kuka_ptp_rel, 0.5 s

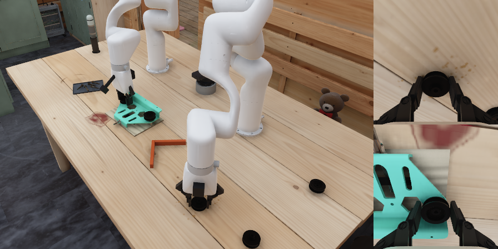R joints 40 4 -6 146 1 30 28, 380 -114 52, 0 0 -100, 9 -100 0, 54. L joints 10 20 -32 133 21 31 -173, 473 503 25, 0 0 -100, -70 71 0, 49. Camera 890 962 810, -49 -61 -62, -78 62 0

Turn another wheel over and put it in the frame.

R: PTP_REL {A1 -0.18, A2 -2.51, A3 -0.05, A4 0.15, A5 0.19, A6 1.96, A7 -0.39}
R: GRIP(57.5)
L: PTP_REL {A1 0.24, A2 -1.72, A3 -0.80, A4 -0.56, A5 -1.17, A6 2.52, A7 1.09}
L: GRIP(30.5)
